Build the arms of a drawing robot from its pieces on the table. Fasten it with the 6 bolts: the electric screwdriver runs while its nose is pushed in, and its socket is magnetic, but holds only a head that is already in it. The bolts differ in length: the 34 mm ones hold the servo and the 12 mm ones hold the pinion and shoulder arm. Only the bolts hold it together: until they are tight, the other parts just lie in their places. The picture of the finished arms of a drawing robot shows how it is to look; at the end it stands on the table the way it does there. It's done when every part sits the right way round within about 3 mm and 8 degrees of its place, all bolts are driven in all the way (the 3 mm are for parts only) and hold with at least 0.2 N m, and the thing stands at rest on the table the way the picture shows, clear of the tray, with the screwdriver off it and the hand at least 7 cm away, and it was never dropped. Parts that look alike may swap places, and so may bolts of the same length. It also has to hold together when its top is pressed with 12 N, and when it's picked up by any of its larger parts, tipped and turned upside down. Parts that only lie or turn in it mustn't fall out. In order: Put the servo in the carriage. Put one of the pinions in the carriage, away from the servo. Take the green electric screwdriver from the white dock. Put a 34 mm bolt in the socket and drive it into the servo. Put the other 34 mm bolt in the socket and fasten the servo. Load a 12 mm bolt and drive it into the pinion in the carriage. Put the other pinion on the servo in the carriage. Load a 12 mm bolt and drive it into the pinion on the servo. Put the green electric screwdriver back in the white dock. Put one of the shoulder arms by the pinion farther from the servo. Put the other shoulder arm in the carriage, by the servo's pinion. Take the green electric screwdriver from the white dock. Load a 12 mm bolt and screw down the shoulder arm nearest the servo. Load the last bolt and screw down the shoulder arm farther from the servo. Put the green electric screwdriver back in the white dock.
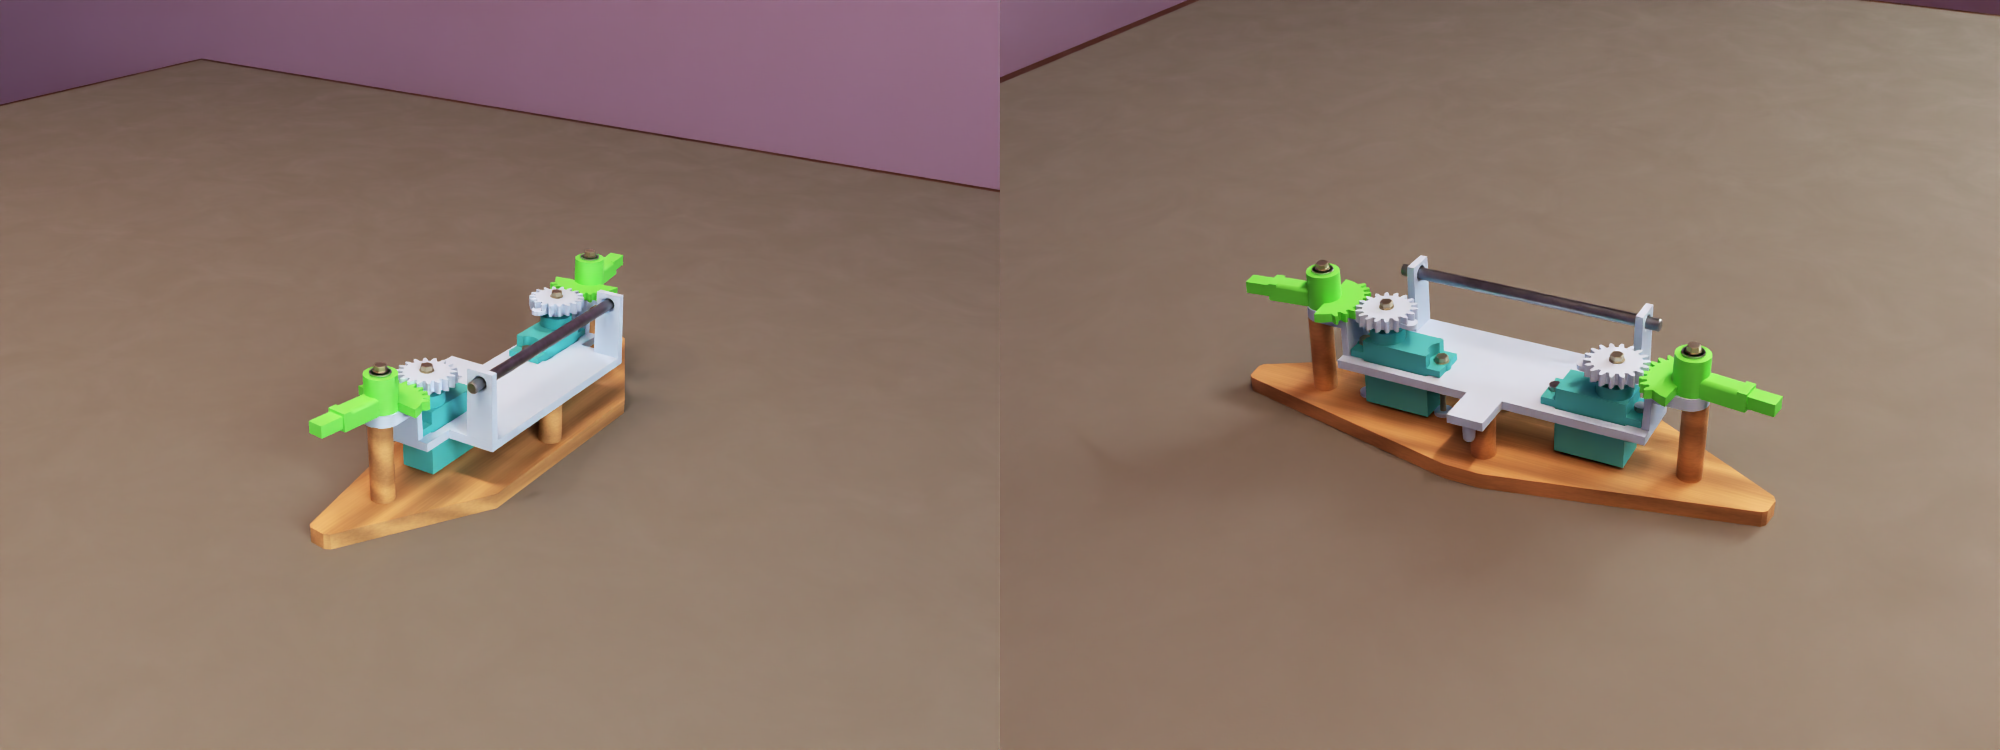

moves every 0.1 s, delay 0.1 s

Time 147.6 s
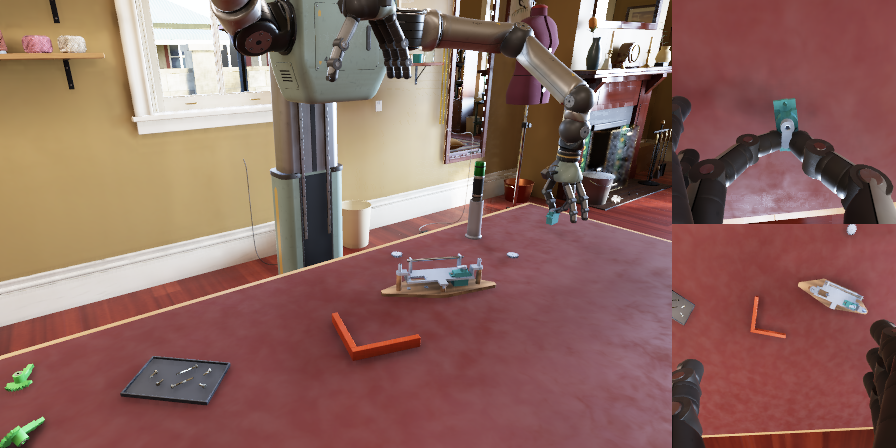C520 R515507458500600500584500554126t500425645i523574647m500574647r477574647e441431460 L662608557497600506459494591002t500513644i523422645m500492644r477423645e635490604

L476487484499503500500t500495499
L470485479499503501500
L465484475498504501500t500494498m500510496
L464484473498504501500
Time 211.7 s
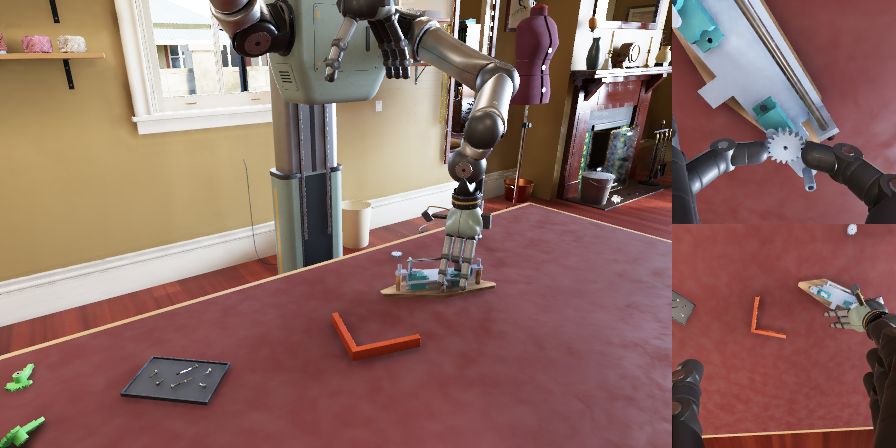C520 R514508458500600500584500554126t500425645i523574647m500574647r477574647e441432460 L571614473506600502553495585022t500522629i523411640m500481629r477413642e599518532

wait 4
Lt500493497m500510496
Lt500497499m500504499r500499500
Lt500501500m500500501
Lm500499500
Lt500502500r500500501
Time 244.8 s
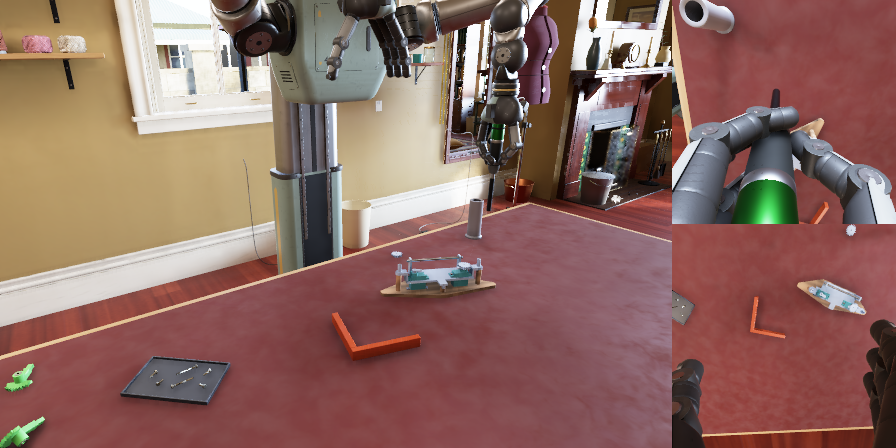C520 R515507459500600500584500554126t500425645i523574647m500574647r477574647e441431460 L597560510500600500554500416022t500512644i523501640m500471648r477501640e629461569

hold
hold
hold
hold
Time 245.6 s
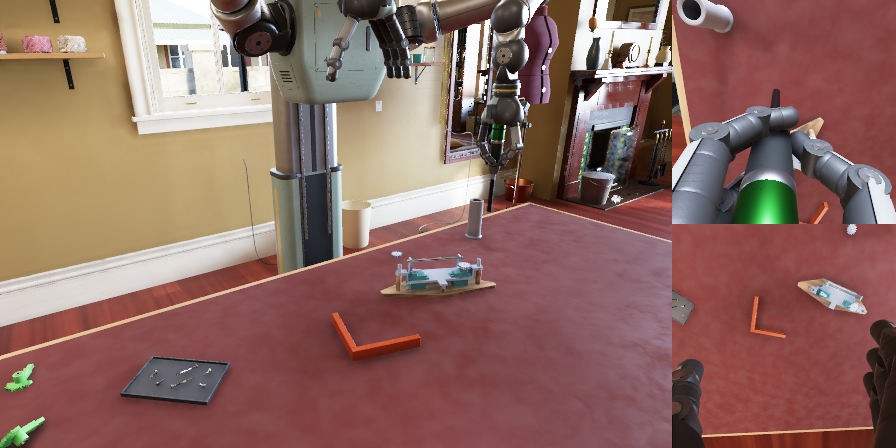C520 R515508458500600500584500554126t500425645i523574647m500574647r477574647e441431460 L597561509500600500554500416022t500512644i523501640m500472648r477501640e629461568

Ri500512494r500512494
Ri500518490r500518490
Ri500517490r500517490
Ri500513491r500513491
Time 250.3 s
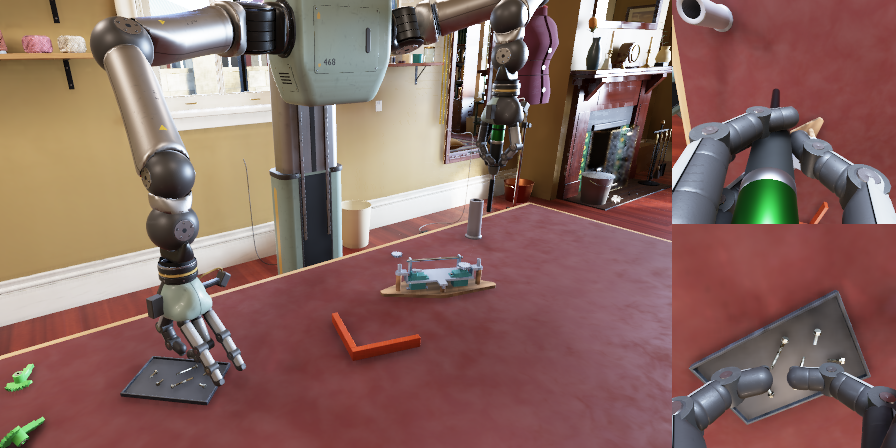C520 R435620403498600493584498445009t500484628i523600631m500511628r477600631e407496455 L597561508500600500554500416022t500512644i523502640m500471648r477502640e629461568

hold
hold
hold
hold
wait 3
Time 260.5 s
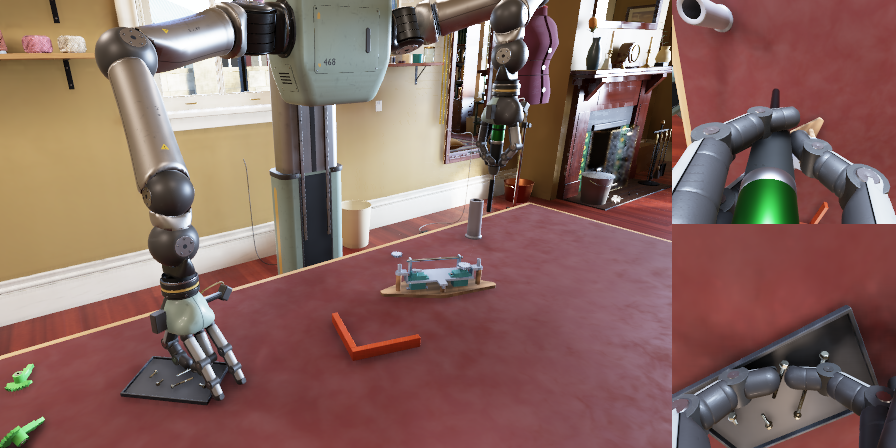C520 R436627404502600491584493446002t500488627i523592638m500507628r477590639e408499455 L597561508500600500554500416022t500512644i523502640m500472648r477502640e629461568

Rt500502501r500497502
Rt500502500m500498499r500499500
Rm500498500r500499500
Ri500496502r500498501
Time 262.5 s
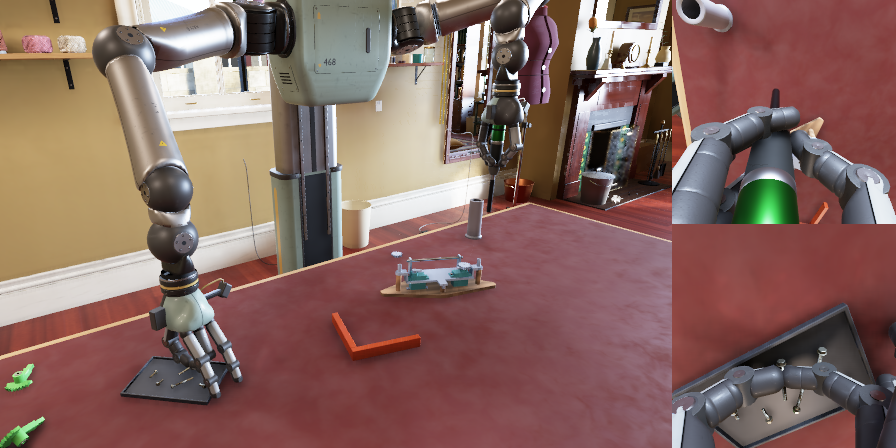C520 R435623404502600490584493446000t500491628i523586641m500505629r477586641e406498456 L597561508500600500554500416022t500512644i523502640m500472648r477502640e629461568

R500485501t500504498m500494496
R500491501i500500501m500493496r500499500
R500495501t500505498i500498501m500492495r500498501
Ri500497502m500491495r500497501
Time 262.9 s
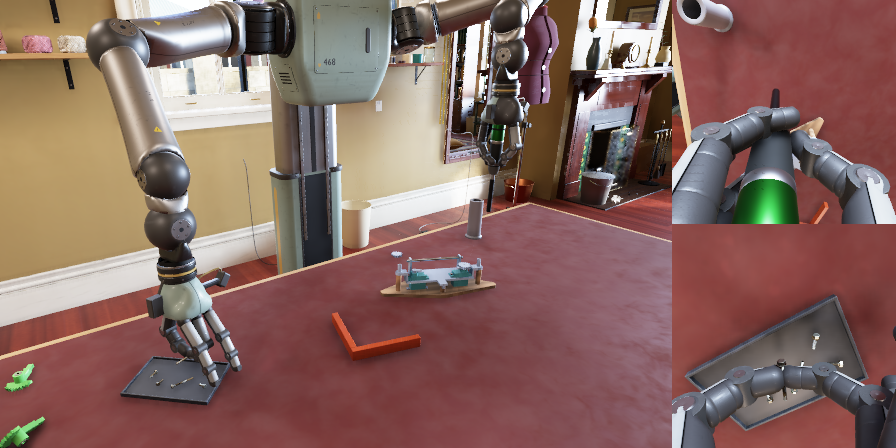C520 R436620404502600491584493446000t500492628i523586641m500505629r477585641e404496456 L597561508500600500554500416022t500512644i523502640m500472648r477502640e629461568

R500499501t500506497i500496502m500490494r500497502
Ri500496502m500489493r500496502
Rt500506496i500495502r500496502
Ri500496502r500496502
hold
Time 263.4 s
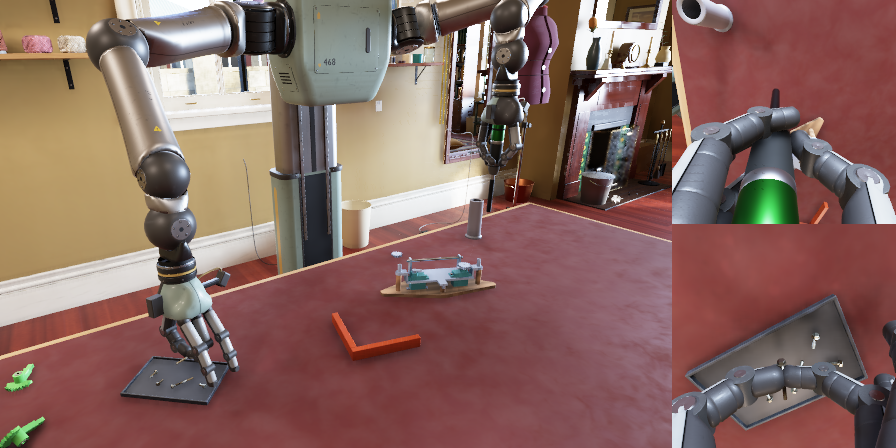C520 R436620404502600491584493446000t500492628i523579644m500505630r477579644e405496456 L597561508500600500554500416022t500512644i523502640m500472648r477502640e629461568

Ri500498501r500498501
Lt500478489
hold
hold
Lr500501500
hold
hold
Lt500477488i500501500
hold
hold
hold
Rm500489492
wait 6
R501498502500501500500 L498499501
R502497504501502500500 L494501499499500502500
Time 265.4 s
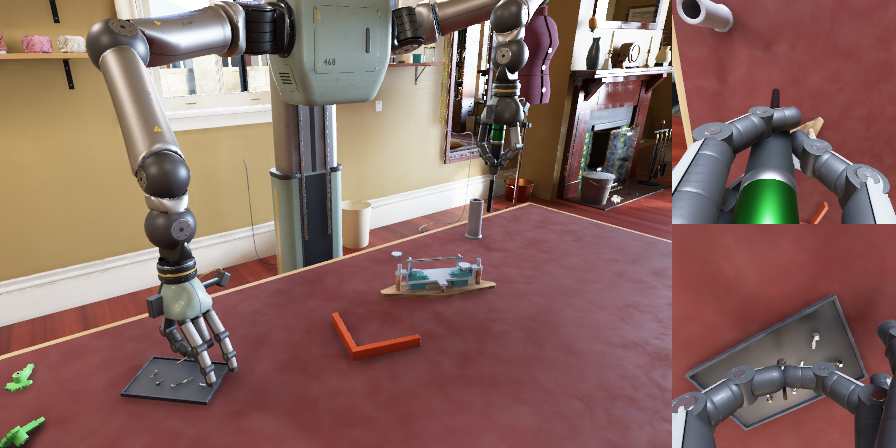C520 R436620404502600491583494445000t500492628i523578645m500505630r477579645e405496456 L596561508500600500554500416022t500512644i523503640m500472648r477503640e629461568

R504495507502503499500 L487503495497500504500
R506494511503505497500 L479505491496500506500
R509492515504507496500 L471508488494500508500
R512492518505509495500 L466511485493500509500
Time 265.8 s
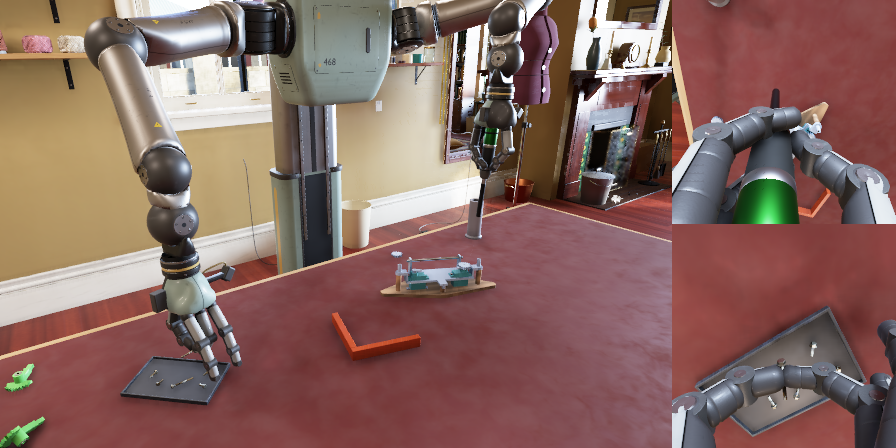C520 R438618408505600495579493439000t500492628i523578645m500505630r477579645e403495457 L587564504491599495554500416022t500512644i523503640m500472648r477503640e630465567

R515491520506510494500 L463512483493500510500
R517492523507510494500 L462512483492500511500e500517490
R518493524507509493500 L462512483492500511500
R517494523507508493500 L462512484492500511500
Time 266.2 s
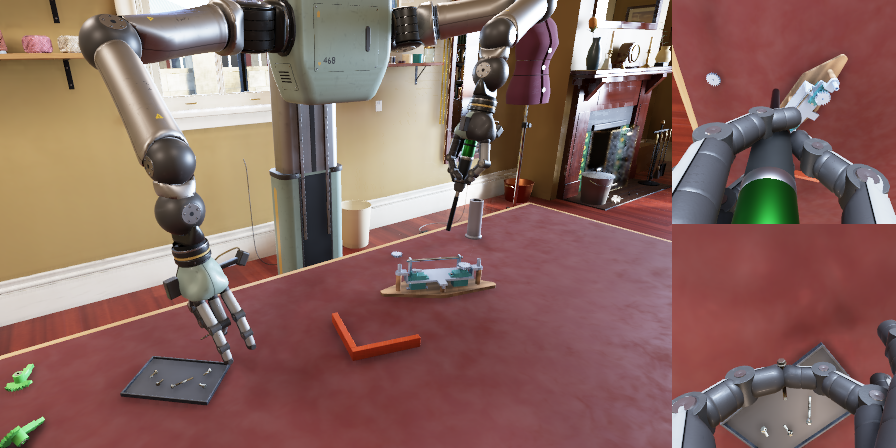C520 R446615417514599503568492427000t500492628i523578645m500505630r477579645e400493459 L570569496476596484554500416022t500512644i523503640m500472648r477503640e630472562

R517496524508508494500 L461513484492500511500
R518496524508507494500 L460513483492500511500e497524489
R518498524508505494500 L462513483492500511500
R517499524507505494500 L463513483492499511500
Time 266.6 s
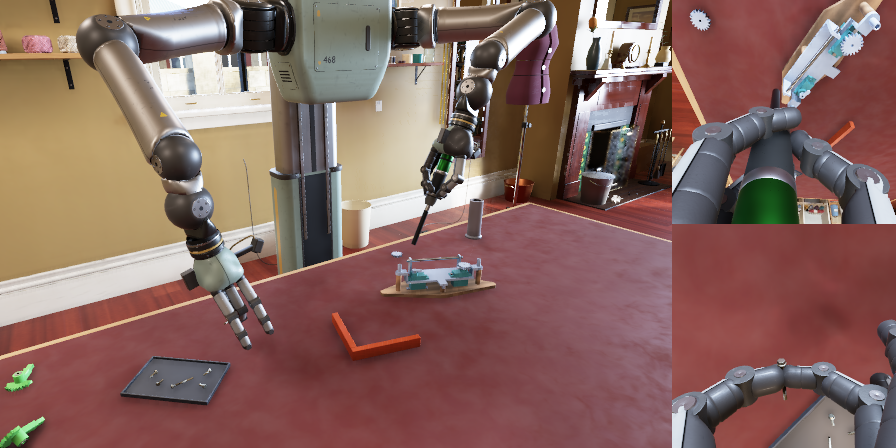C520 R454614427524596512560495420000t500492628i523578645m500505630r477579645e398494460 L553575488461589474555499416022t500512644i523503640m500472648r477503640e628483558

R517500524507504494500 L463512483492499511500
R518501524507503494500 L462513483492500511500e492528487
R518502523507502493500e503504498 L461513483492500511500
R516503523507502493500 L461512483492500511500
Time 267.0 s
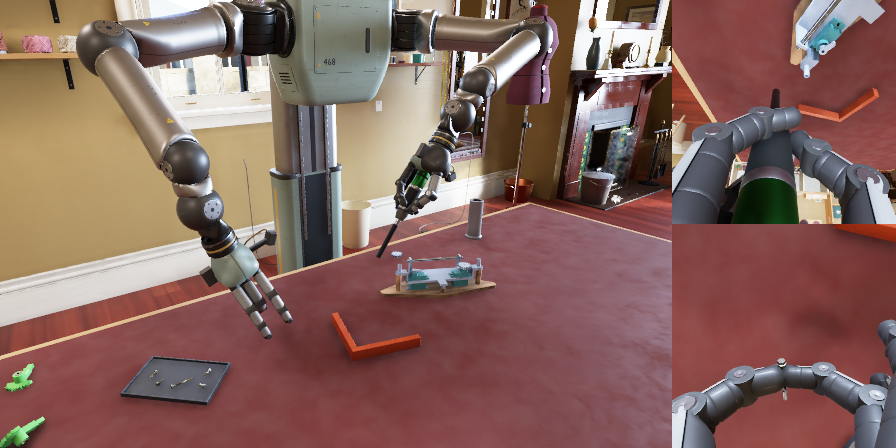C520 R462615437533592521555499417000t500492628i523578645m500505630r477579645e398496461 L536582480448578465555500417022t500512644i523503640m500472648r477503640e625496552

R516503521505501494500t500506497 L460511482492500511500
R512506519504500495500 L461513483492500511500
R509504513503500496500 L462512483492500511500
R505503510502500498500 L462513483492500511500
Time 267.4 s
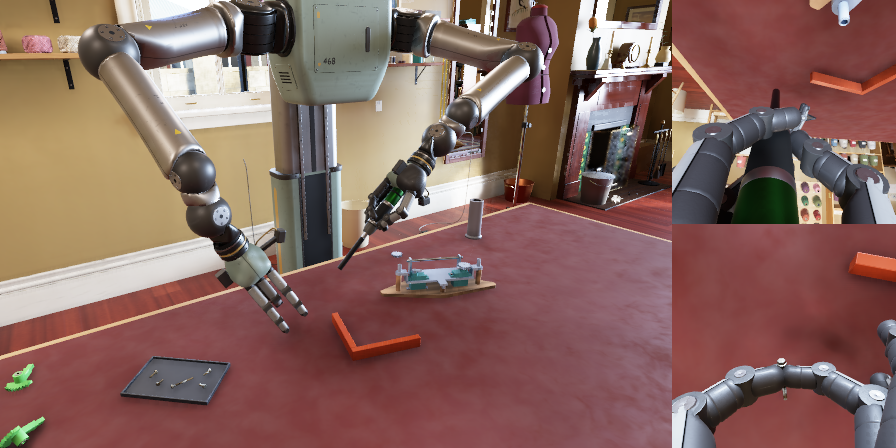C520 R468617445541587527554500416000t500492628i523578645m500505630r477578645e399498461 L516588471435562457555500417022t500512644i523503640m500472648r477503640e618510548

R504501506501500498500 L463513483492500510500
L465513485493500508500e476529487
L471510488495500506500
L478508490497500504500
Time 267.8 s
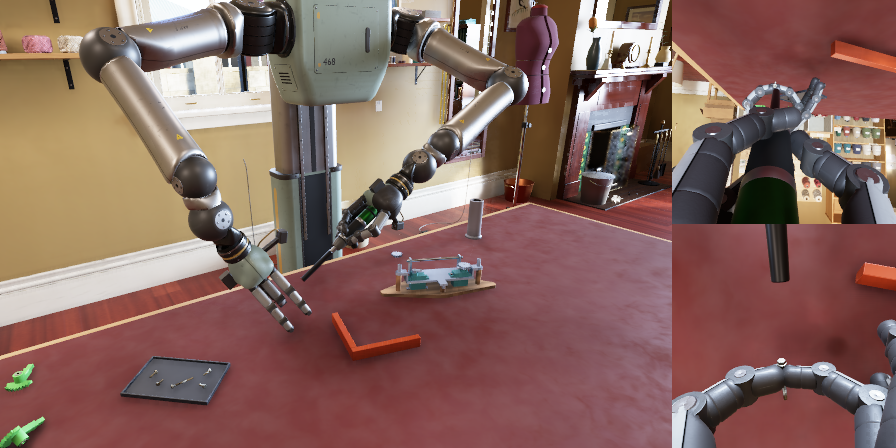C520 R468618446542587527554500416000t500492628i523578645m500505630r477578645e398499461 L503593465429552452555499417022t500512644i523503640m500472648r477503640e608523543

L486506493
L492504496
L496501498
L499500500
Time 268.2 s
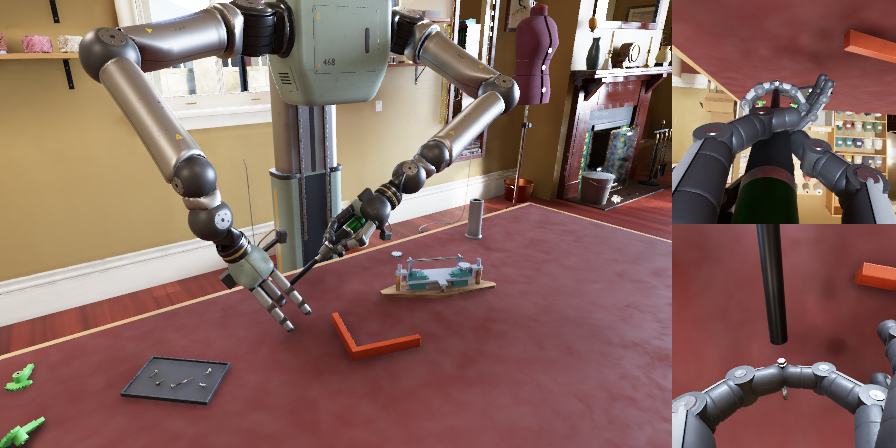C520 R468617446542587527554500416000t500492628i523578645m500505630r477579645e398499461 L498595462428550452555499417022t500512644i523503640m500472648r477503640e604526541

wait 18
Rm500488491
hold
hold
hold
hold
hold
hold
Rt500505497
hold
hold
hold
hold
hold
hold
L499500501496502498500
L498501501490506494500
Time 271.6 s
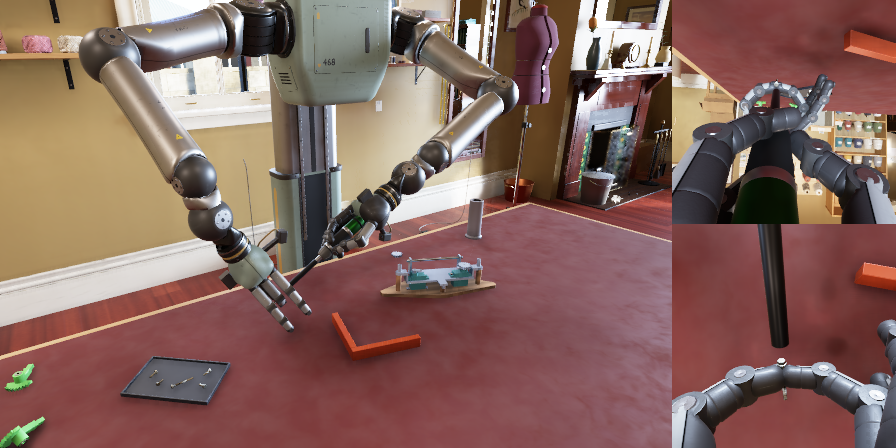C520 R468617446542587527554500416000t500492628i523578645m500505630r477578645e398499461 L498595462428550451554496416022t500512644i523503640m500472648r477503640e603526541

L496503501484510490500
L495504500480513487500
L495504500483511489500
R500498502 L497502500490506494500e494496492
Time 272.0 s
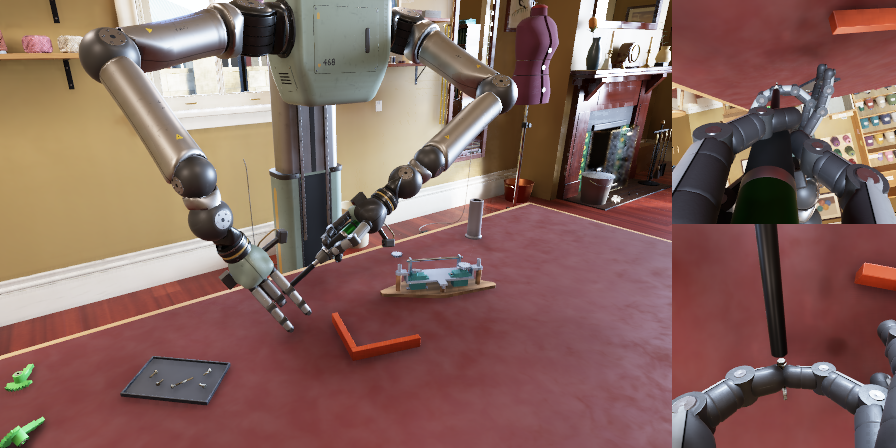C520 R468617446542587527554500416000t500492628i523578645m500505630r477578645e398499461 L496597461428549451538467413022t500512644i523503640m500471648r477503640e601525538

L498502501496503497500
L499500500
L499500501
L499500501
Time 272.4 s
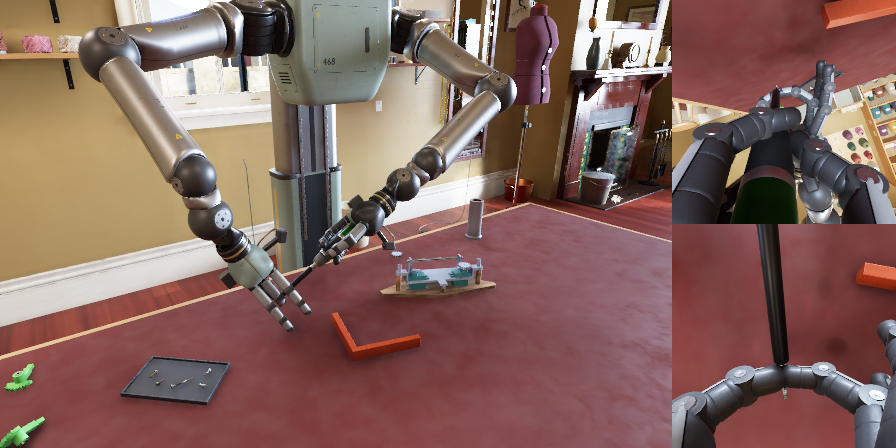C520 R468617446542587527554500416000t500492628i523578645m500505630r477578645e398499461 L495598461428549451534463414022t500512644i523503640m500471648r477503640e600524536

hold
hold
L500499501504497503500
L500499501509493506500
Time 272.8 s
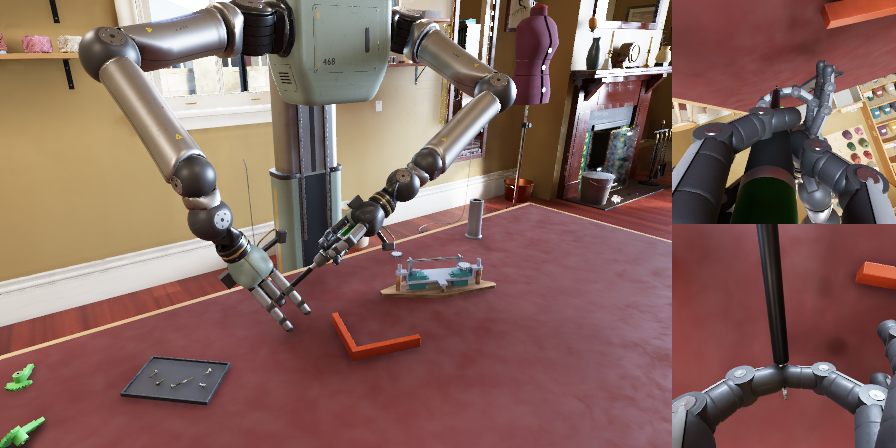C520 R468617446542587527554500416000t500492628i523578645m500505630r477578645e398499461 L495598461428549451536466413022t500512644i523503640m500471648r477503640e600525536

L500500501512491508500
L500500501512491508500
L501500501512492508500
L500500501513491509500
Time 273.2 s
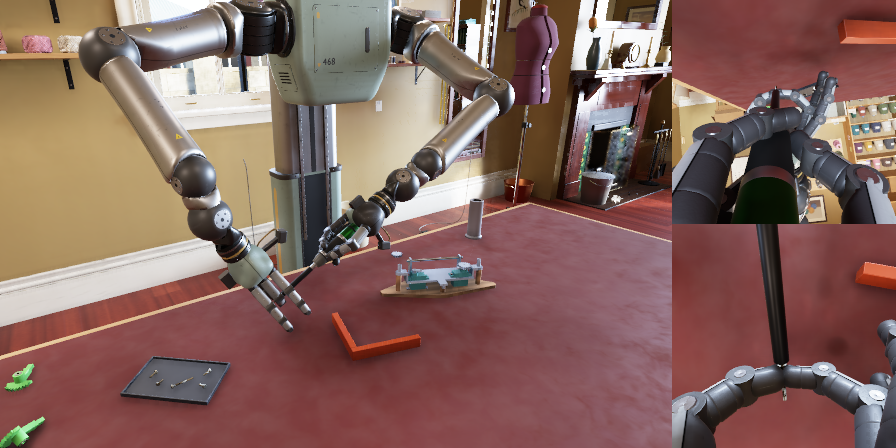C520 R468617446542587527554500416000t500492628i523578645m500505630r477578645e398499461 L495599461428549450550486414022t500512644i523503640m500471648r477503640e600528539

L500501501513491509500
L500500501512491508500
L500500501512491508500
L500500501512491509500
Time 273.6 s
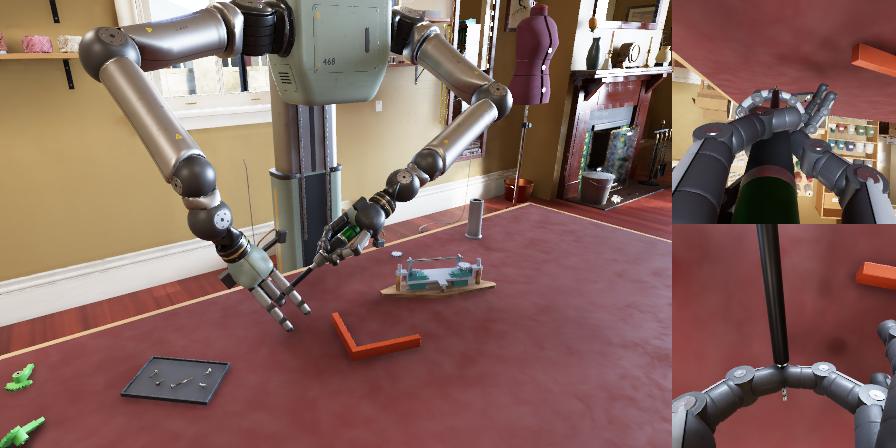C520 R468617446542587527554500416000t500492628i523578645m500505630r477578645e398499461 L495599461429550450562512423022t500512644i523503640m500471648r477503640e600531542

L500500501512491508500
L500499501513492508500
L500499502513491508500
R500499501 L500500503512491508500e499505503
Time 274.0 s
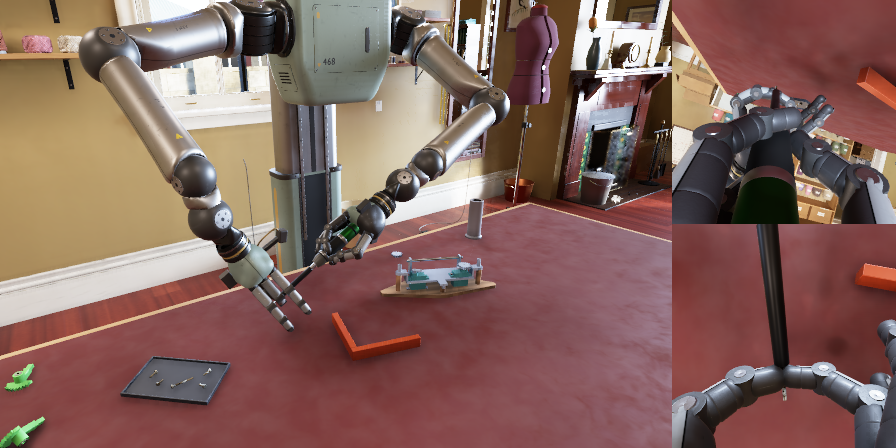C520 R468617446542587527554500416000t500492628i523578645m500505630r477578645e398499461 L495600461429551451568531434022t500512644i523503640m500471648r477503640e600534544

L500500502511491509500
L500500502512492509500
L501499503512492508500
L501499502512491508500
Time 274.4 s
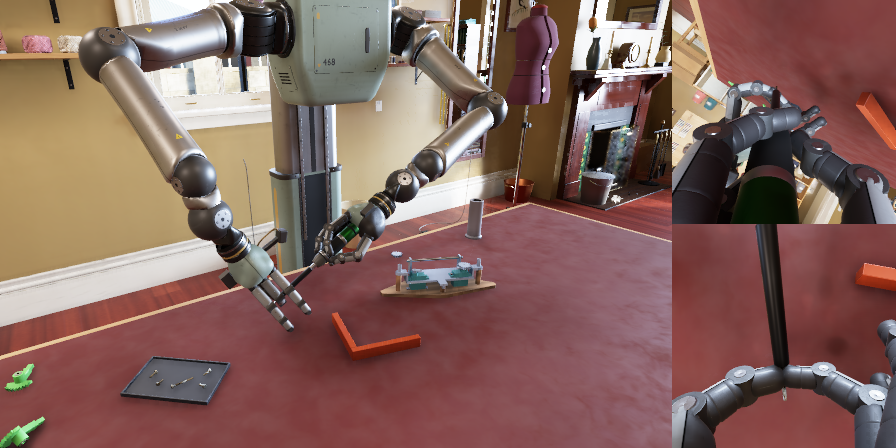C520 R468617446542587527554500416000t500492628i523578645m500505630r477578645e398499461 L496600462429551451571550450022t500512644i523503640m500472648r477503640e599536546

Rt500504498m500489492 L500499502512491508500
Rt500501500i500503499m500493495r500502499 L500499502512492508500
Ri500507497m500495496r500507497 L500499501
Ri500509495r500509495 L499500501500499500500
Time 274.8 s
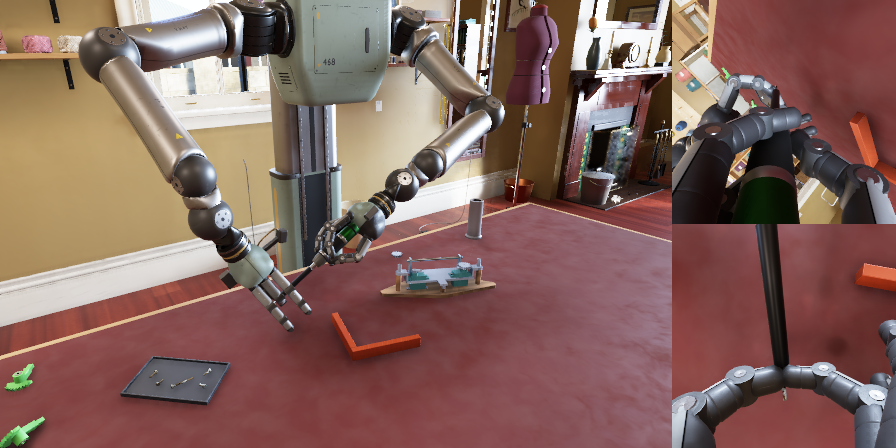C520 R468617446542587527554500416000t500492629i523583643m500505630r477583643e398499461 L495601462429551451569564467022t500512644i523503640m500472648r477503640e598539548

Ri500507496m500494495r500508496 L499499501498501499500
Rt500503499m500492494r500504498
Rt500505497i500501499m500495498r500501499
Rt500505497i500499500m500495498r500499501
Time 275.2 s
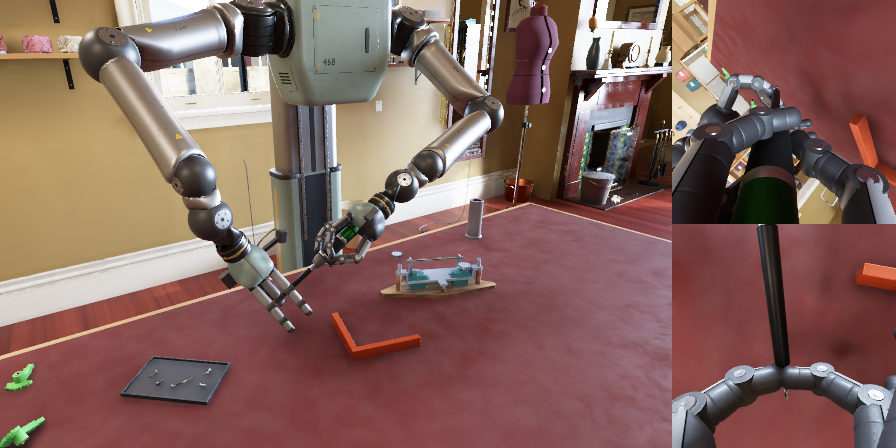C520 R468617446542587527554500416000t500492629i523587640m500504629r477588640e398499461 L495601462429551451570563465022t500512644i523503640m500472648r477503640e598539548

Rt500505497i500498501m500494497r500498501 L500498501
R501500501t500505497i500498502m500492496r500497502
Rt500506496i500497502m500492495r500498501 L501498502
Rt500505497i500496502r500497501 L501497502
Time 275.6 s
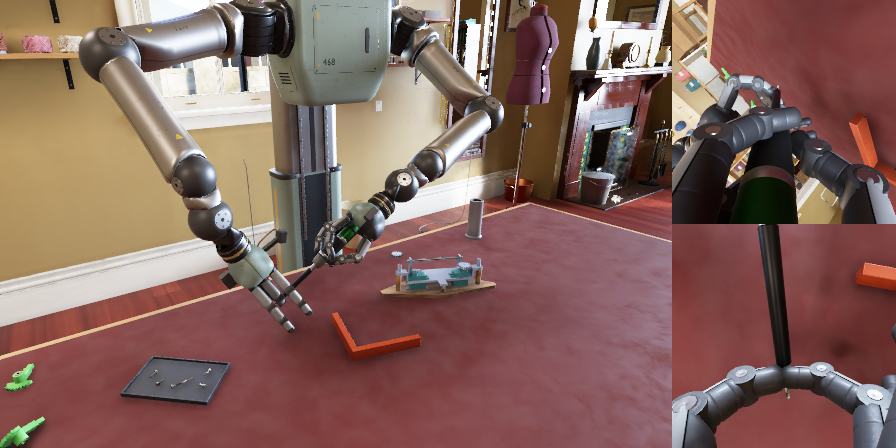C520 R468618446542587527554500416000t500493628i523585641m500504629r477586642e399499461 L495601462430552451570563466022t500512645i523503640m500472648r477503640e598539548

Rt500503499i500498501m500496498r500499500 L501497502
Rt500502499i500503498m500497498r500502498 L501497502
Ri500506497r500505497
Ri500507496r500506497
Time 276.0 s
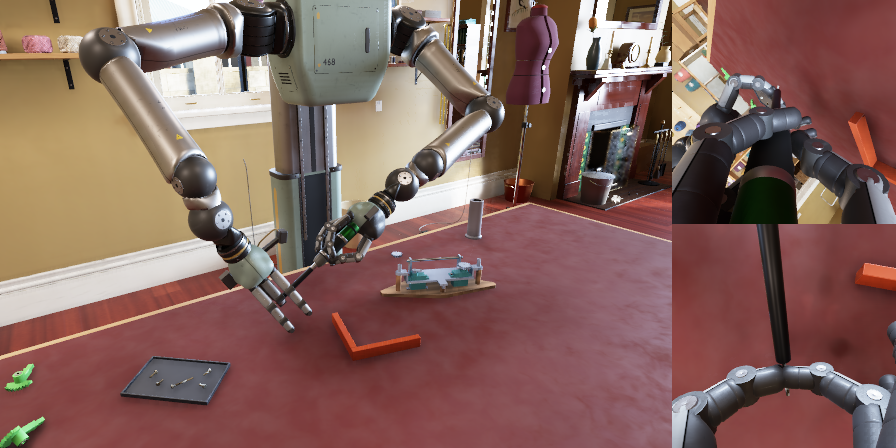C520 R468617446542587527554500416000t500493628i523587640m500504629r477587640e398499461 L496600462430552451570563466022t500512645i523503640m500472648r477503640e599538548

hold
Ri500503498r500503498
hold
Ri500502499 L501498502500500501500
L502498503
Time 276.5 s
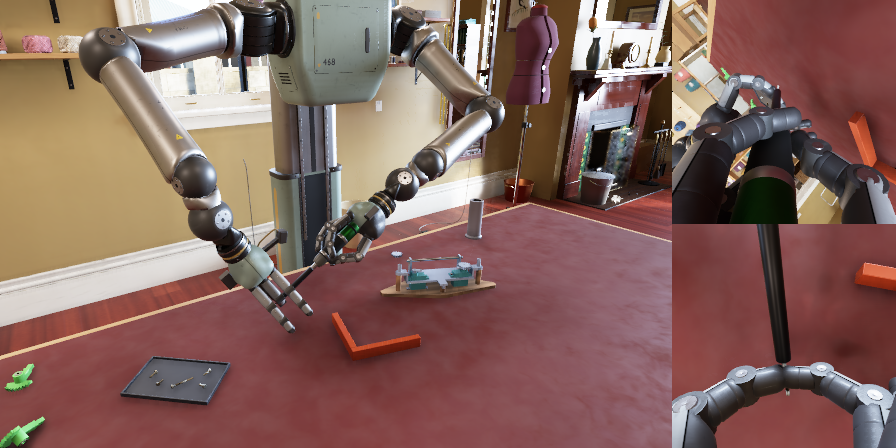C520 R468617446542587527554500416000t500493628i523591638m500504629r477591638e398499461 L496600462430552451570563466022t500512645i523503640m500472648r477503640e599538548

L503497503497502499500
Rr500501500 L504495503493505496500
L504494502487509492500e506489494
R500498501 L503494502482513488500
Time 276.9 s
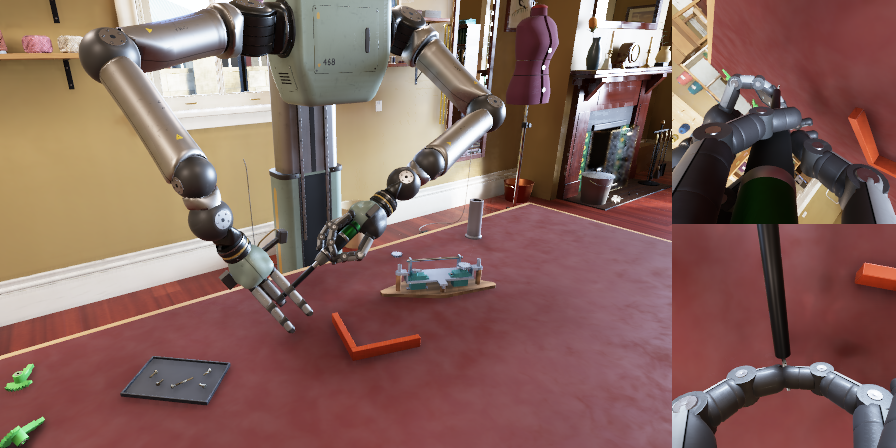C520 R468617446542587527554500416000t500493628i523592637m500504629r477592637e399499461 L497599463430551451571557458022t500512645i523503640m500472648r477503640e601536547

Rt500503499m500496498 L502493501479515487500
Ri500499500 L502493501478515486500
L502494502479514487500
L502494502480514487500
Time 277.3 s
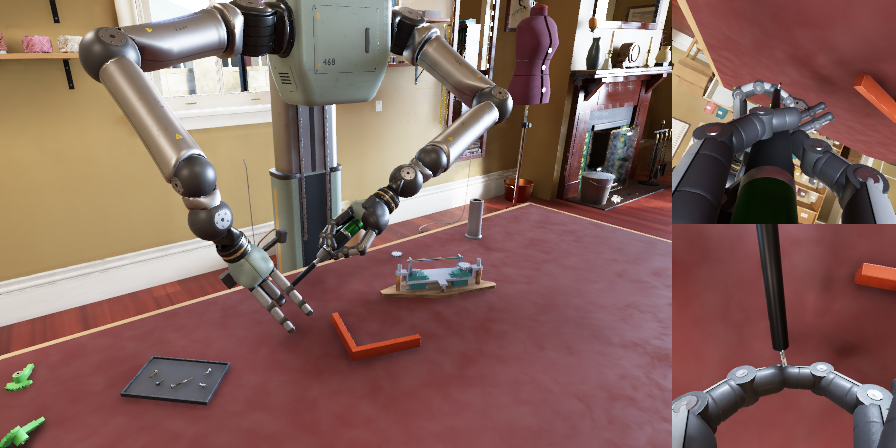C520 R468617445542587527554500416000t500493628i523591638m500504630r477592637e398499461 L498597463429550450567525430022t500512645i523503640m500472648r477503640e603531544

Rt500503498i500499501m500495497 L502495502484511489500
R500500502t500504498i500498502m500494497r500499500 L502496501488508493500
Ri500496502m500493496r500498501 L501498501494505496500
R500498501t500505497i500496502r500497502 L500499502501499501500
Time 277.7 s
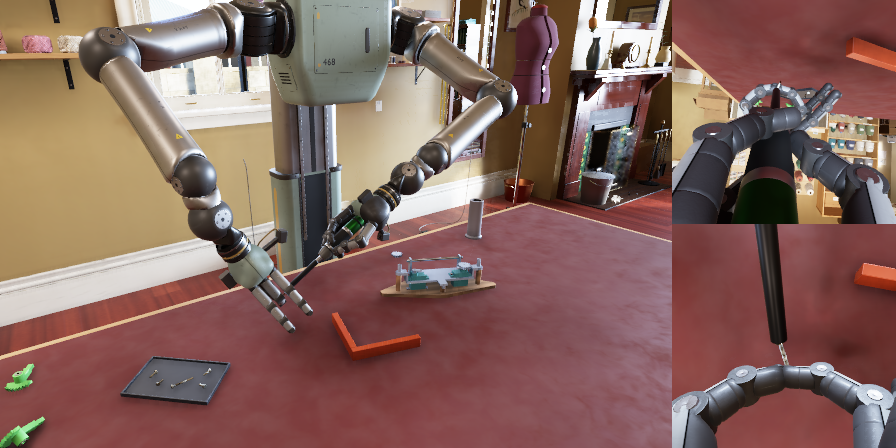C520 R468617446542587527554500416000t500493628i523590639m500504630r477591638e398499461 L499596463428549450557499418022t500512645i523503640m500472648r477503640e604528543

Ri500496502m500492495r500494503
Rt500506497i500496502m500491495r500494503
Rt500506496i500495503m500490494r500495503
Ri500495503r500495503
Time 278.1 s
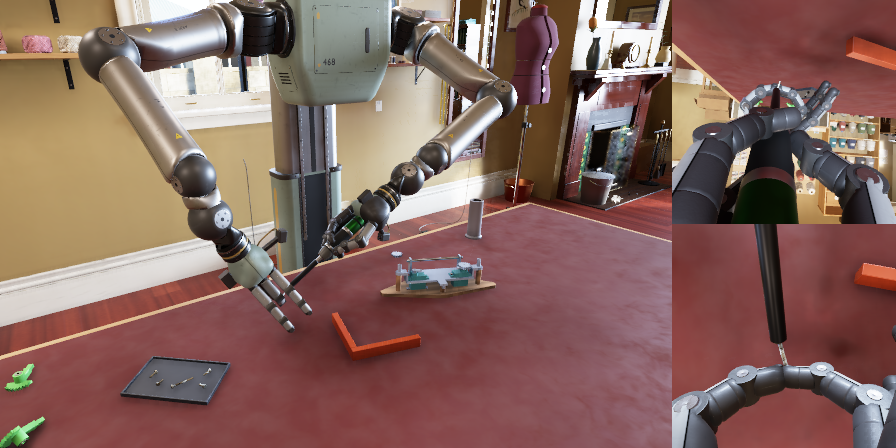C520 R468617446542587527554500416000t500494628i523585641m500504630r477585641e398499461 L498596463429550450558502419022t500512645i523503640m500472648r477503640e604529543

Rt500507496i500496502m500489493r500495503
Rt500505497i500501500m500492495r500499500
Rt500499499i500511493m500499498r500511494
Rt500494500i500519488m500506500r500514492
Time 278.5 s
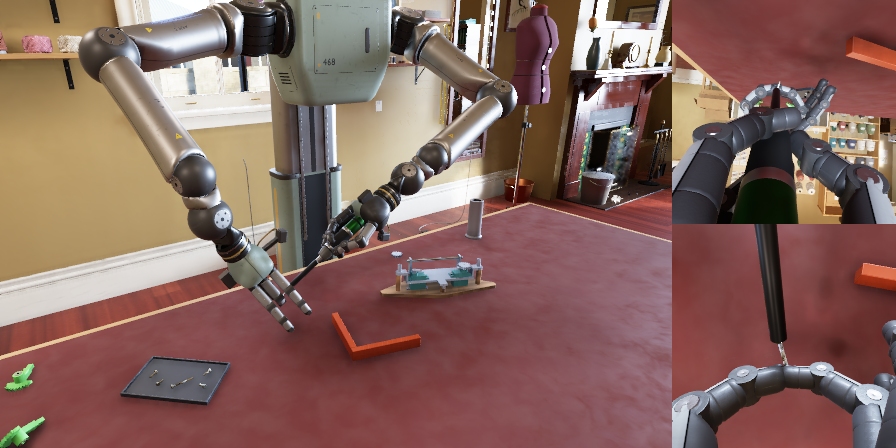C520 R468617445542587527554500416000t500493628i523585642m500504630r477585642e398499461 L498596463429550450558502419022t500512645i523503640m500472648r477503640e604529543

Rt500493501i500518487m500508501r500513491
Rr500508494
Rm500505501r500505496
Rr500505496
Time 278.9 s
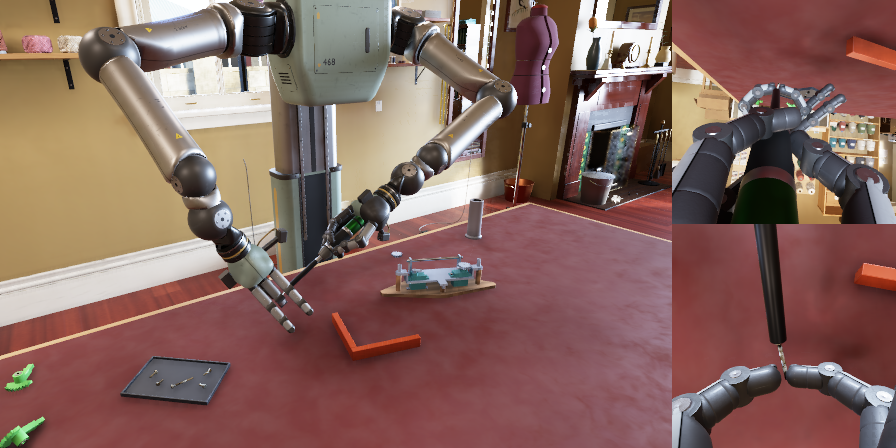C520 R468617445542587527554500416006t500488629i523599632m500511630r477596635e398499461 L498596463429549450558502419022t500512645i523503640m500472648r477503640e604529543

Ri500502498m500501500r500504496
Rt500496500m500503500r500504496
Rm500503500
Ri500503498r500502498
